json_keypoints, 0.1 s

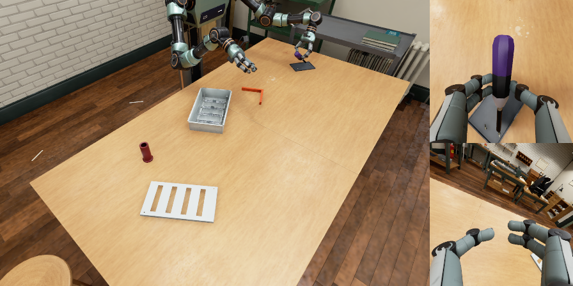R 701 -399 326, 92 -14 -36, 6 -87 49, 20, tips 0 -19 129, 12 18 131, -12 18 131. L 622 301 98, 4 -57 -82, -100 4 -8, 24, tips 0 21 146, 12 -21 147, -12 -21 146. Base. Camera 1200 -1226 877, -45 52 -72, 76 65 -1
{"right": {"points": [590.5, -382.4, 368.8, 700.1, -382.1, 316.0, 702.3, -416.5, 335.3], "thumb": [0.0, -19.1, 129.0], "index": [11.5, 17.6, 130.8], "middle": [-11.5, 17.5, 130.8]}, "left": {"points": [617.0, 368.8, 196.7, 600.1, 301.6, 96.3, 644.1, 299.9, 99.7], "thumb": [0.0, 20.6, 145.6], "index": [11.5, -20.7, 146.5], "middle": [-11.5, -20.7, 145.9]}, "base": [0.0, 0.0, 0.000]}

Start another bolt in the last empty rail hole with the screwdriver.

{"right": {"points": [590.0, -382.4, 369.0, 699.6, -382.1, 316.3, 701.9, -416.5, 335.6], "thumb": [0.0, -18.4, 129.0], "index": [11.5, 17.2, 130.7], "middle": [-11.5, 17.2, 130.8]}, "left": {"points": [617.6, 377.4, 191.7, 607.8, 308.6, 92.7, 637.3, 307.6, 94.9], "thumb": [0.0, -2.6, 136.3], "index": [11.5, -1.8, 138.9], "middle": [-11.5, -2.6, 138.9]}}
